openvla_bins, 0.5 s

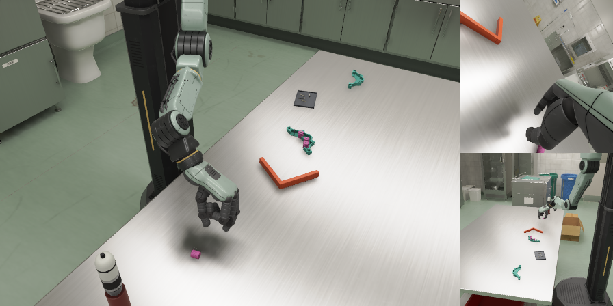R -33 174 961, -8 94 35, 95 18 -27, 18, tips 19 30 148, 20 81 150, 8 53 89, -13 48 80. Base. Camera 1542, -1 -78 -63

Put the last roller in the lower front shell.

94 155 92 97 133 145 39 128 128 128 128 128 128 128 128 128 128 128 128 128 128 128
